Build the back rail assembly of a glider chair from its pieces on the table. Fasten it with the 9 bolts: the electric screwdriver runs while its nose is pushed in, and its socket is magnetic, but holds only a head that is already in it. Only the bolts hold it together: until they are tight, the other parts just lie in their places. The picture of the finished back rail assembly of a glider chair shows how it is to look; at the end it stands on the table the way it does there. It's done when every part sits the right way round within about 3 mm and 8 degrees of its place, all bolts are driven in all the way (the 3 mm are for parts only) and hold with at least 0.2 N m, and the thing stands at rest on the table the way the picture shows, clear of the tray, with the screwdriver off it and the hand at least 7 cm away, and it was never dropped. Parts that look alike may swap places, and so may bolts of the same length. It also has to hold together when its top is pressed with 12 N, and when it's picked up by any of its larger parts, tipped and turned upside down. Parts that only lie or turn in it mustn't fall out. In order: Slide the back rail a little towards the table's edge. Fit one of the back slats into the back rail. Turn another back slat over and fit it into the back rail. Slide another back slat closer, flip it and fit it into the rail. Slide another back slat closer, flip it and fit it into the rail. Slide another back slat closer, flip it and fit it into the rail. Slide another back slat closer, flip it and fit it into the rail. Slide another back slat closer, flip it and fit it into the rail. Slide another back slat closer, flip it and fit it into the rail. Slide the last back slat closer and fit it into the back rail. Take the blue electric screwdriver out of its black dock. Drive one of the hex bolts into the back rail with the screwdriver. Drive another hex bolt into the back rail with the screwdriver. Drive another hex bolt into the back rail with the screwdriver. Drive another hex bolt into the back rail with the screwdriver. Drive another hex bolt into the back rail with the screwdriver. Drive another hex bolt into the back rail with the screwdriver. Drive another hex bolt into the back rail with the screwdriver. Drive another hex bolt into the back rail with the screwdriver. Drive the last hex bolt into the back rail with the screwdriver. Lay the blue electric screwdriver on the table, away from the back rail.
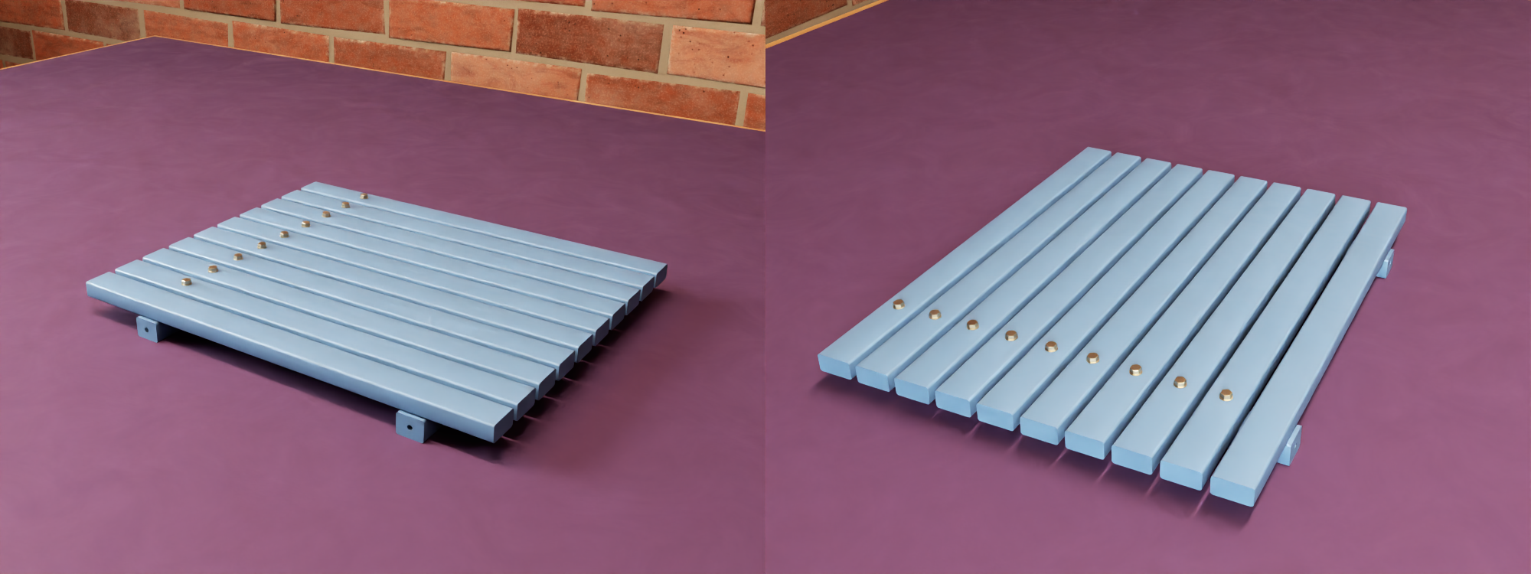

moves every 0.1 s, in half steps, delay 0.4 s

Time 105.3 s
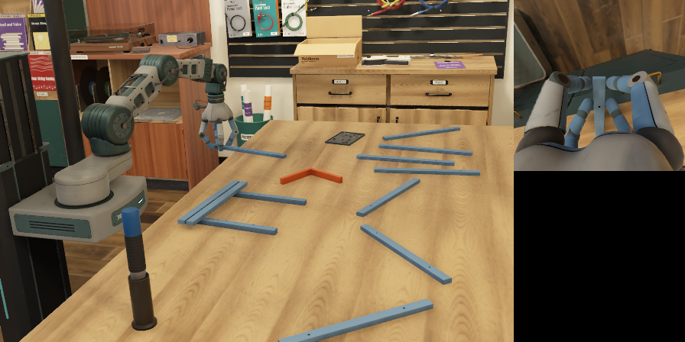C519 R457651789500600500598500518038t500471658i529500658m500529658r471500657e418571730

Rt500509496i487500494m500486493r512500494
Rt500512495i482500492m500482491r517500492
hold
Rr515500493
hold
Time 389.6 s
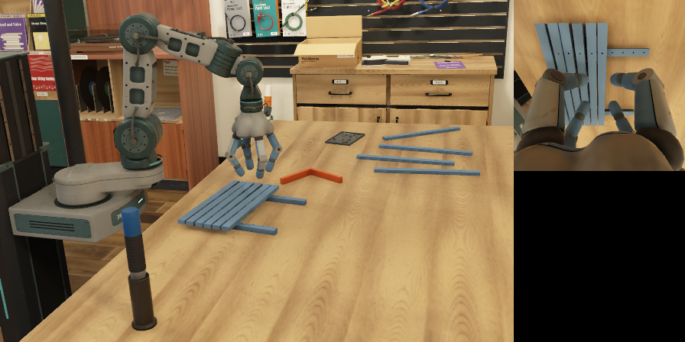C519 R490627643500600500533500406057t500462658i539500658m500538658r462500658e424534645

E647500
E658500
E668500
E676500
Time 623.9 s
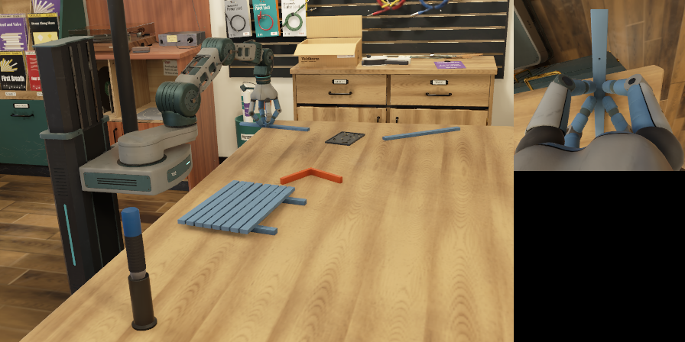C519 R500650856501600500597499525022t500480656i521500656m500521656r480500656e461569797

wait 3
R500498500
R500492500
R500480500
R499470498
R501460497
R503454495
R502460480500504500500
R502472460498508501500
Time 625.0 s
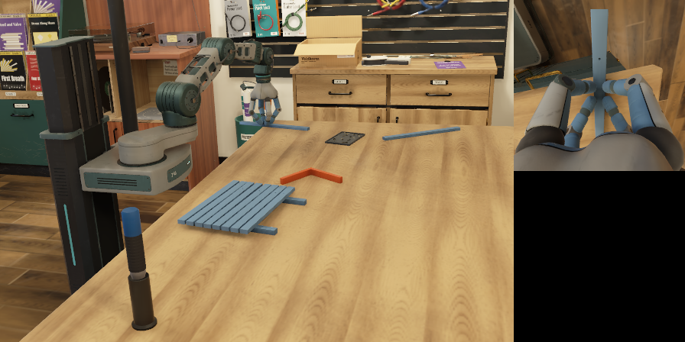C519 R500648856500600500597500525022t500480656i521500656m500521656r480500656e461568796

R505484436498512501500
R505492417500516500500
R504498405500518500500
R504498398500520500500
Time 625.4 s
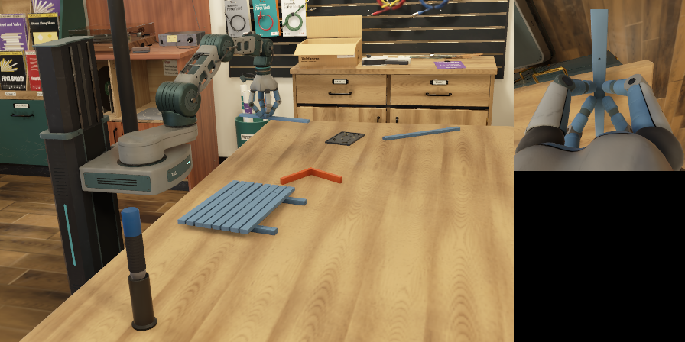C519 R500640854500600500597499525022t500480656i521500656m500521656r480500656e460564794

R504498398498520501500
R505498396498520501500
R505498396498518501500
R505498396501518502500
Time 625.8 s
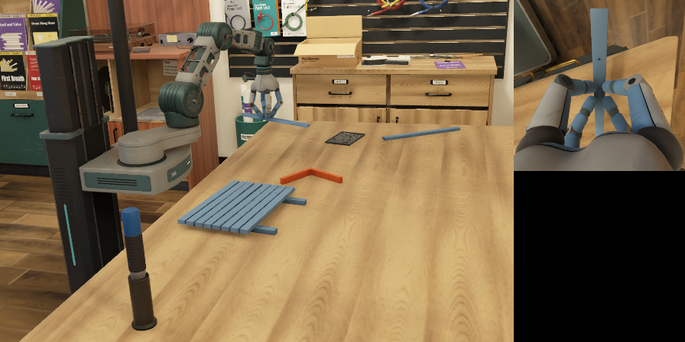C519 R501638838501600500599499514022t500480656i521500656m500521656r480500656e460552782

R504500398501520502500
R506500398498520501500
R506500398498520501500
R507498395498520501500
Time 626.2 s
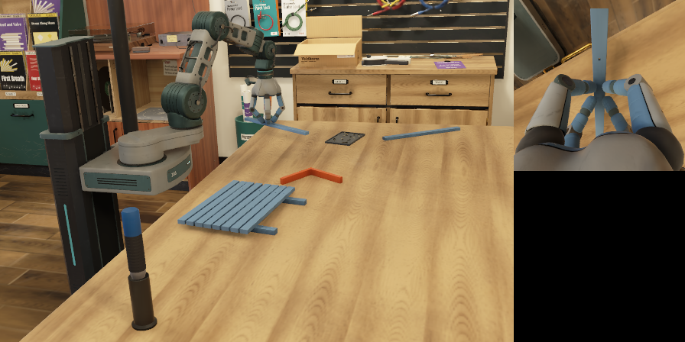C519 R502638816501600500600499500022t500480656i521500656m500521656r480500656e458543767

R507498395498520501500
R506498398498520501500
R506500398498520501500
R508502397498518501500
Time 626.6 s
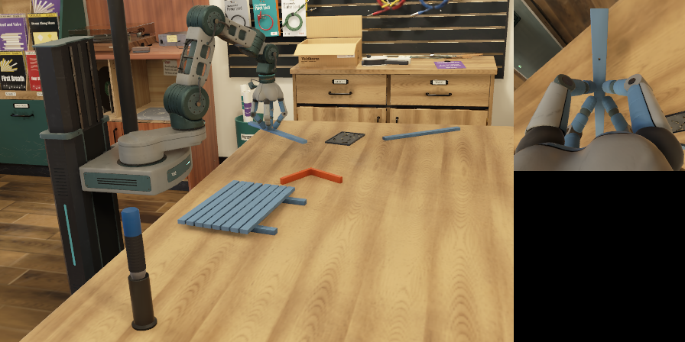C519 R503638795501600501599499485022t500480656i521500656m500521656r480500656e455537753

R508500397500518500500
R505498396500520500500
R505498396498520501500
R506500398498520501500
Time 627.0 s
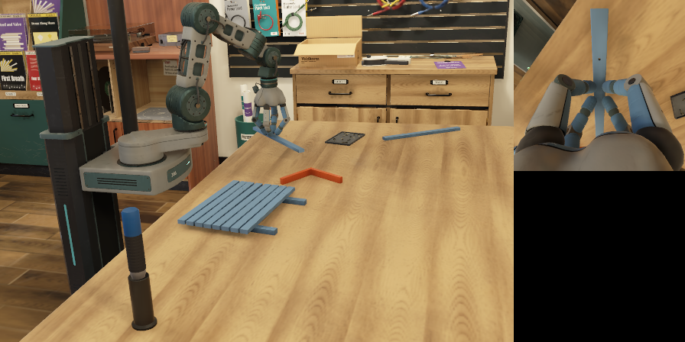C519 R504638773501600500596499471022t500480656i521500656m500521656r480500656e452535740

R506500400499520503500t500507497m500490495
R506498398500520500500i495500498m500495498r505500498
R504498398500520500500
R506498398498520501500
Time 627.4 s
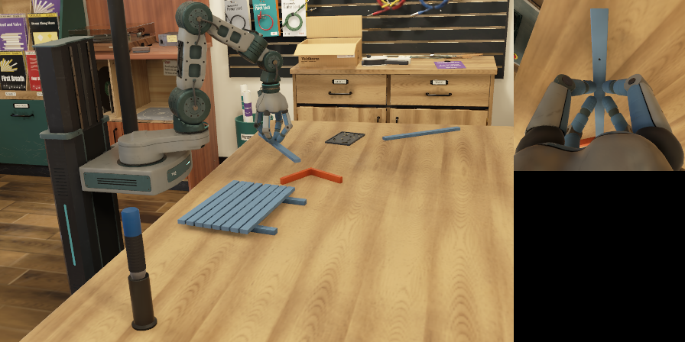C519 R506638751501600500591499458015t500482655i517500654m500517654r484500654e449533729

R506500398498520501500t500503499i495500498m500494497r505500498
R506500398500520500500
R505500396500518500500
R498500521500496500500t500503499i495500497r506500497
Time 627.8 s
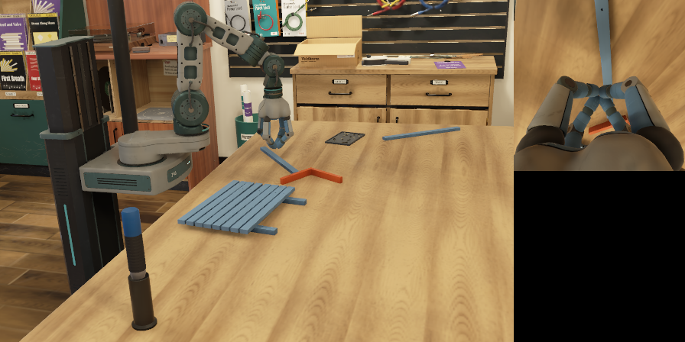C519 R507637729501600500584500445005t500487653i511500651m500511652r490500651e447533720

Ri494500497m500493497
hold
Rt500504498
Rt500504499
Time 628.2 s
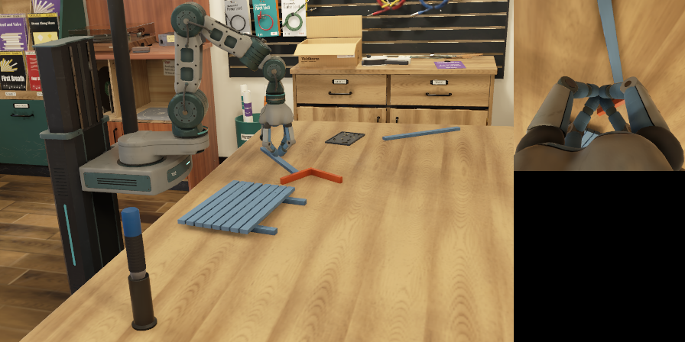C519 R508637708500600500575500434005t500487653i511500652m500511652r490500652e447533712

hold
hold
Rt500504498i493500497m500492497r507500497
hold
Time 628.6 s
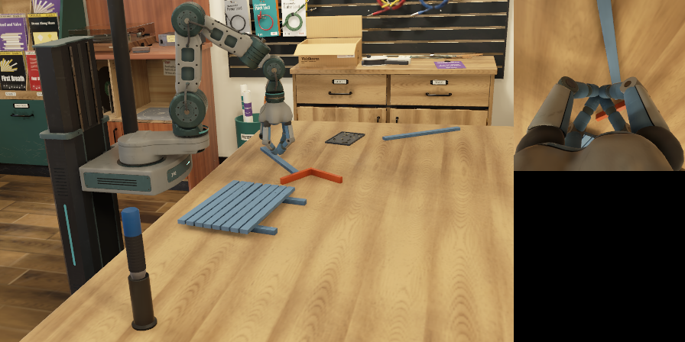C519 R507637715500600500578500437005t500488653i510500652m500511652r490500652e447533715

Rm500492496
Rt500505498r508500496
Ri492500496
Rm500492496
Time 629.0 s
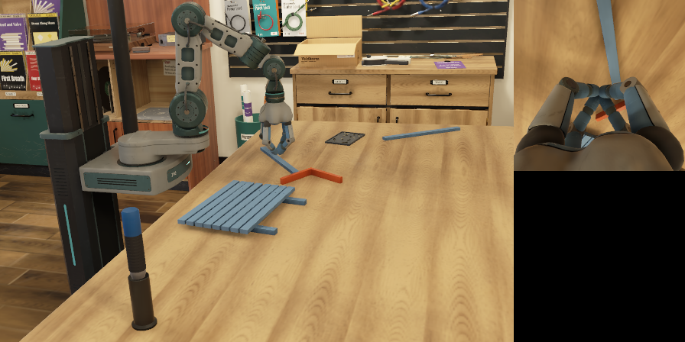C519 R507637716500600500578500438004t500488654i510500652m500511653r490500652e447533715

Rm500491496
Rr508500496
Rt500506497m500491495
hold
hold
Rm500491495
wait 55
R501500502t500507496i489500494m500489493r511500494
R499498511500498500500t500513492i480500487m500479486r520500487
R499494523500496500500t500515491i478500485m500477484r522500485
R498496540500492500500t500510495i486500492m500485491r514500491
R497500558500488500500t500506497i491500495m500490494r509500495
R494504575500486500500t500502499i496500498m500495497r504500498
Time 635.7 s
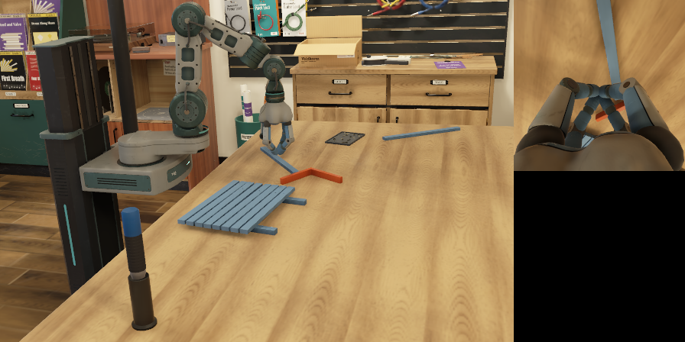C519 R507637716500600500578500438003t500489654i510500653m500511653r491500653e447533716

R494506588500484500500t500495501i505500501m500504501r495500501
R494506588500484500500t500481503i521500504m500519504r479500504
R496504581500484500500t500490503i512500504m500511504r487500504
R496502568500486500500t500482502i520500503m500520503r479500503
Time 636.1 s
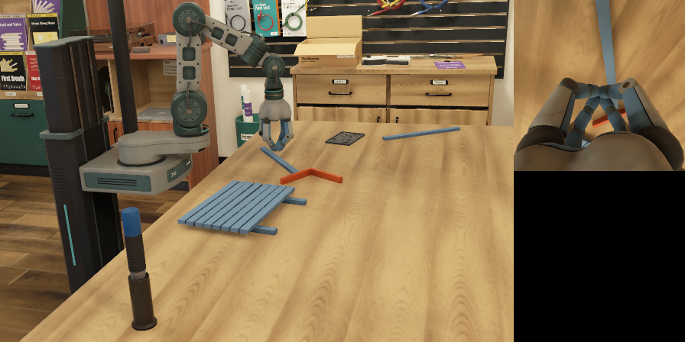C519 R507637726500600500582500443003t500489654i510500653m500511653r491500653e446533718

R496502554500490500500t500495501i507500501m500507501r493500501
R497506539500492500500t500488500i513500500m500513500r487500500
R498508528i509500500
R498512515502498499500m500507500r493500500
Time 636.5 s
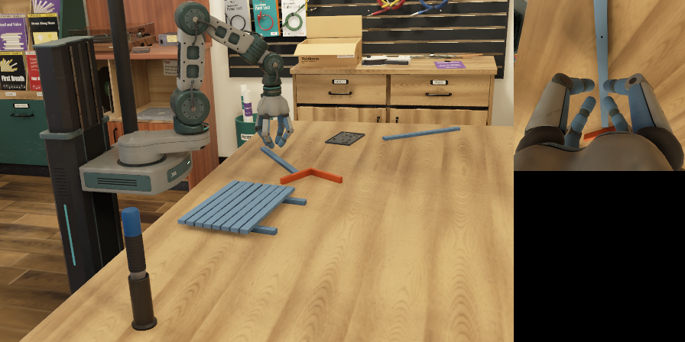C519 R506638744500600500588499453029t500475657i524500657m500523657r476500657e448533726

R498512507502498499500
R498510501t500499500
R503506501
hold
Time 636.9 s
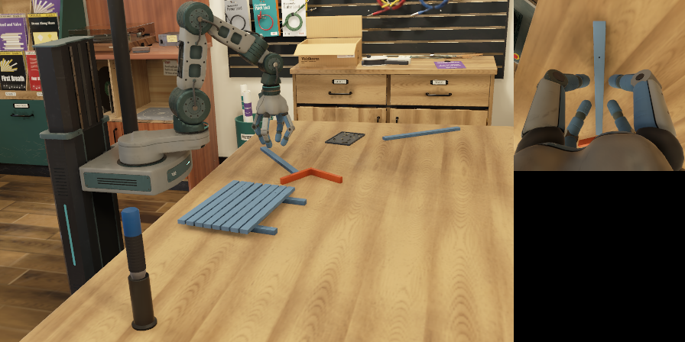C519 R505639751500600499590499457054t500463658i536500657m500536658r464500657e450533730

hold
R499500498
hold
hold
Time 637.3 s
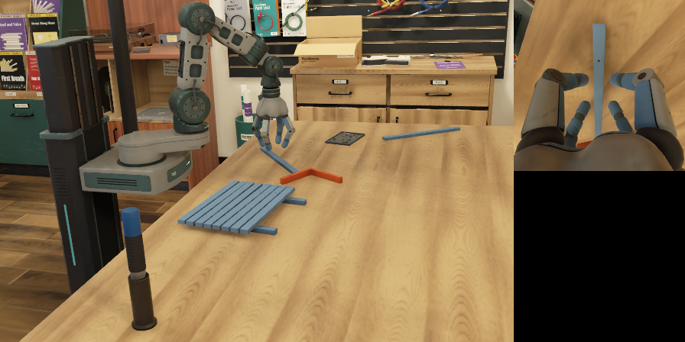C519 R505641752500600500591500458057t500462658i538500657m500538658r462500657e451534731

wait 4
R498504501
R497514499
R499522496500502500500
R499528496
R499528496
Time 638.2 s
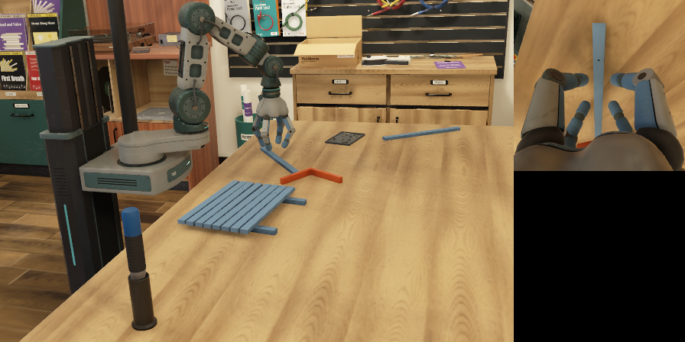C519 R505641752500600500591500458057t500462658i538500657m500538658r462500657e451534731

R499526498
R500520500
R500514500
R500510500
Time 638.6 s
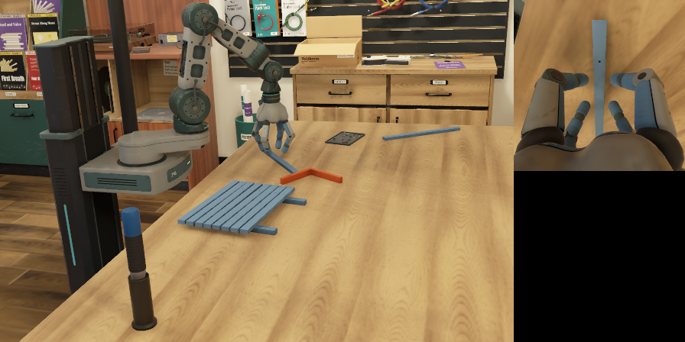C519 R505646751500600500590500457057t500462658i538500657m500538658r462500657e453534731

hold
R500504500
R500504500
hold
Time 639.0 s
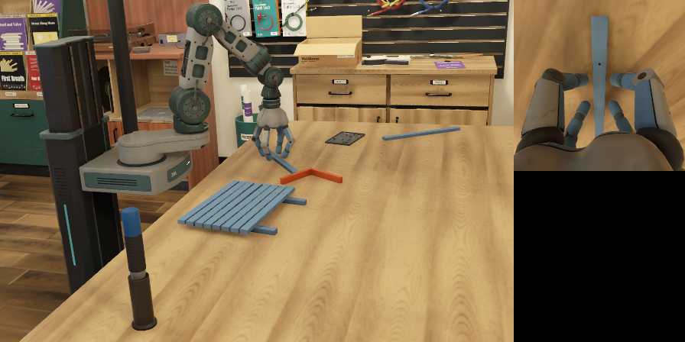C519 R505650751500600500590500457057t500462658i538500657m500538658r462500657e456535733

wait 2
Rm500501500
R500500500
R500496500
hold
R500496500
hold
Rt500505500i495500500m500495500r505500500
hold
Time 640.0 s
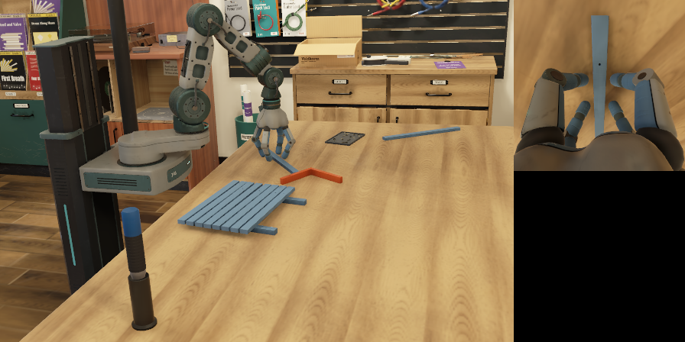C519 R505650751500600500590500457058t500462657i538500657m500538657r462500657e456535733

Rt500505500m500495500
Rt500505500i495500500m500495500r505500500
Rt500505500i495500500m500495500r505500500
Rt500505500m500495500
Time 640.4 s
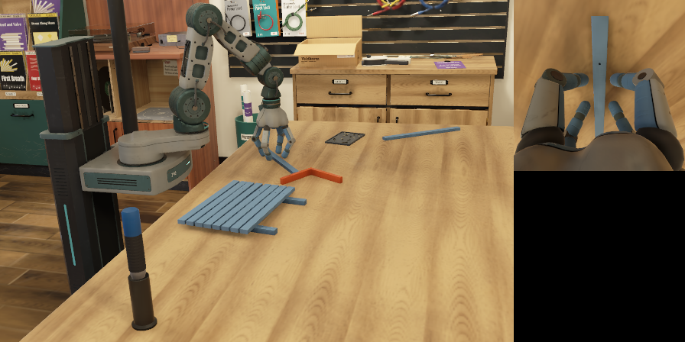C519 R505650751500600500590500457056t500463657i538500657m500538657r463500657e456535733

Rt500505500i495500500m500495500r505500500
Rt500505500i495500500m500495500r505500500
Rt500505500m500495500
Rt500505500i495500500m500495500r505500500
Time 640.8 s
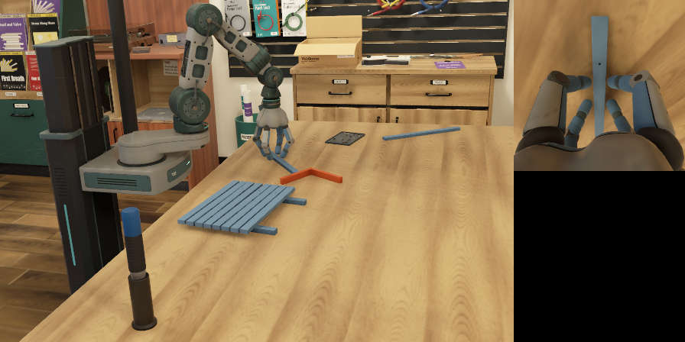C519 R505650751500600500590500457043t500469657i532500657m500532657r469500657e456535733

Rt500500499i501500500m500499500r505500500
Rt500503498i496500498m500495498r504500498
Rt500508496i489500495m500488494r510500495
Rt500512495i482500492m500482491r516500492
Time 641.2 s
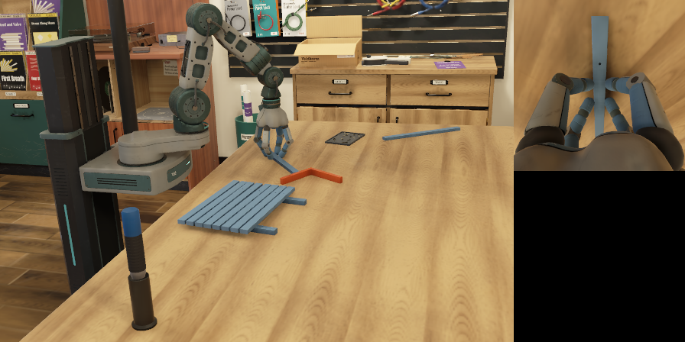C519 R505650751500600500590500457033t500475658i527500657m500527658r474500657e456535733

Rt500507498i489500496m500488495r510500496
Rt500502500i497500499m500496499r503500499
Rt500502499i496500498m500495498r504500498
Rt500503499i495500498m500494498r505500498
Rt500504498i493500497m500493497r507500497
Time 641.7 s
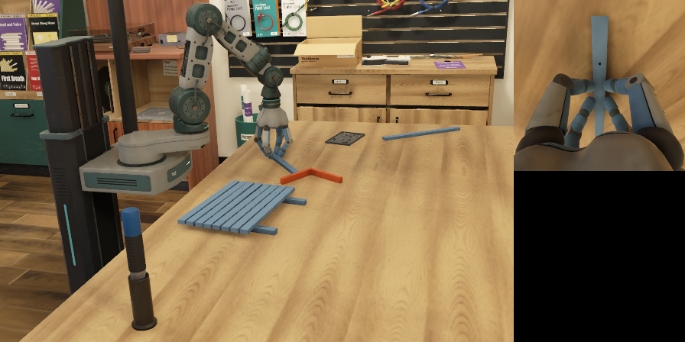C519 R505650751501600500590499457023t500479656i522500655m500521656r479500656e456535732

Rt500505498i492500497m500492497r508500497
Rt500506498i491500496m500490496r509500496
Rt500507497i490500495m500489495r510500495
Ri489500495m500488495r511500495
Rt500508496i488500494m500487494r513500494
Ri487500494m500486493
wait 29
R499500498
R499494498
R499486498r513500493
R500476500
R500468500
R500458500
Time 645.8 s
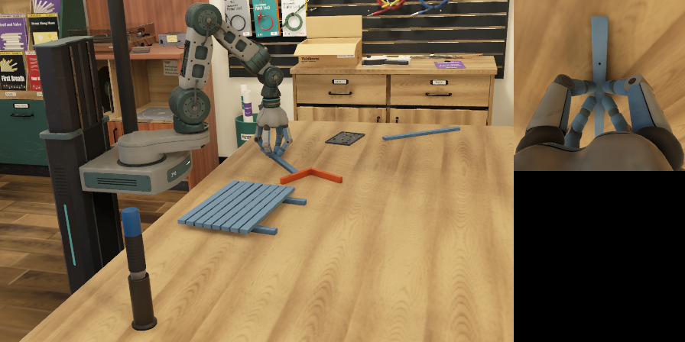C519 R505649751500600500590499457022t500480656i521500655m500521656r480500656e456535732

R500458500
R500464500
R500476500
hold
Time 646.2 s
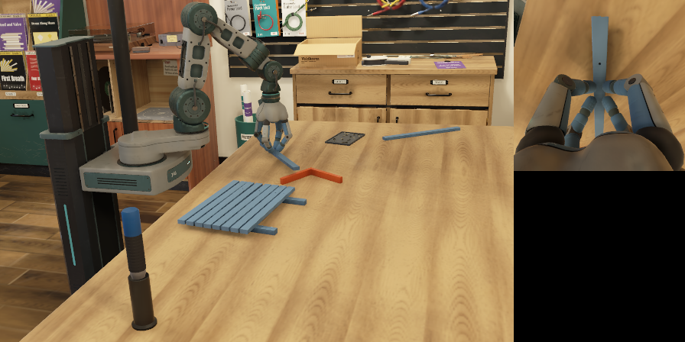C519 R505644751500600500590500457022t500480656i521500656m500521656r480500656e453534731

hold
hold
hold
hold
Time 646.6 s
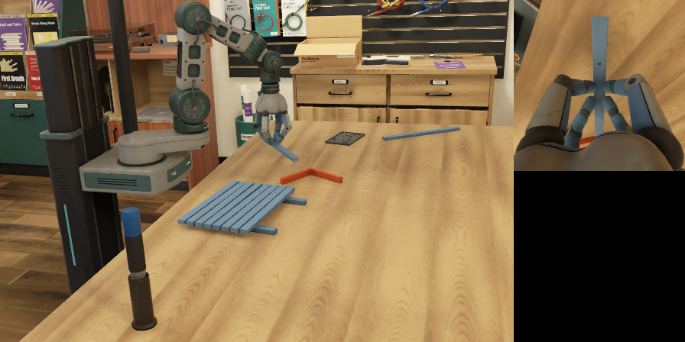C519 R505637751501600500590499457022t500480656i521500656m500521656r480500656e448533729

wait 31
R501500489500502500500
R501500477500506500500
R502500460500508500500
R504498444498510501500
R505498429498514501500
R507500416500516500500
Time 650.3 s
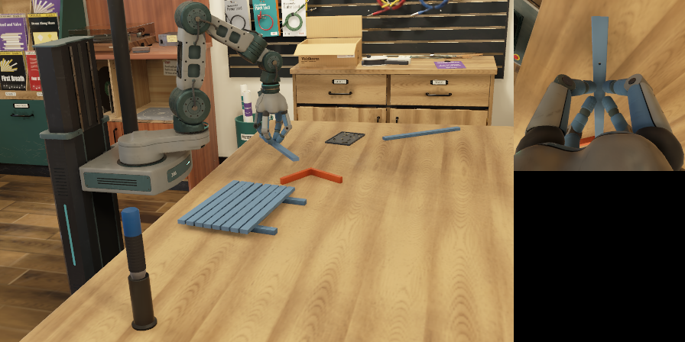C519 R505638750500600500590500457022t500480656i521500656m500521656r480500656e448533729

R506500406500518500500
R507498401500518500500
R506500400500520500500
R506500398498520501500
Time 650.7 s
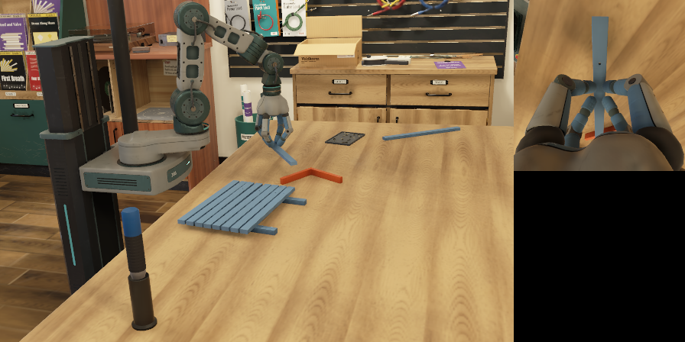C519 R506637739500600499586500450022t500480656i521500656m500521656r480500656e447533725

R506500398498520501500
R506500398498520501500
R506500398500518500500
R508500397499518498500
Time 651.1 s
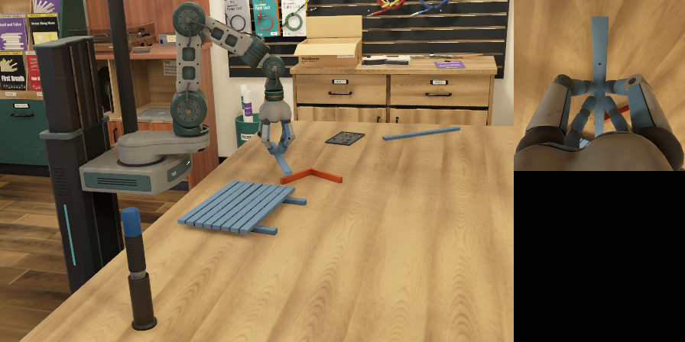C519 R507637719500600500579500439022t500480656i521500655m500521656r480500656e447533717

R508500399497520499500
R506498400498520501500
R506500400500520500500
R508500397499520498500
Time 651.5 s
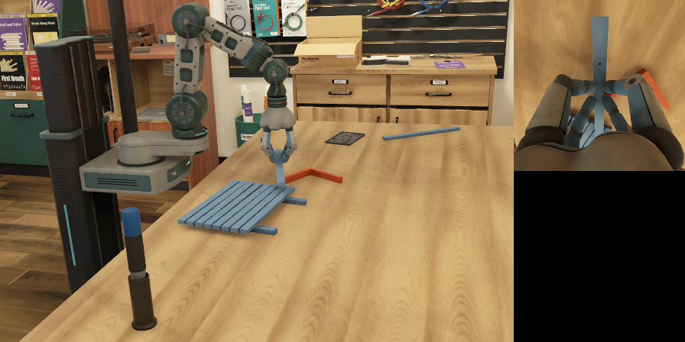C519 R508638697499600500570500428022t500480656i521500655m500520656r480500656e449533709

R508500399497518499500
R506498400498518501500t500508496
R507500401500518500500
R506500404499520498500
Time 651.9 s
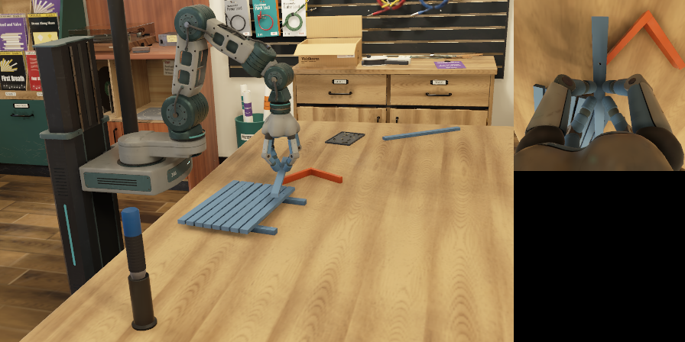C519 R510638676500600500558500419022t500480656i521500655m500520656r480500656e453535699

R505500415497518499500
R504498427497514499500
R505500442498510501500
R502502453500508500500
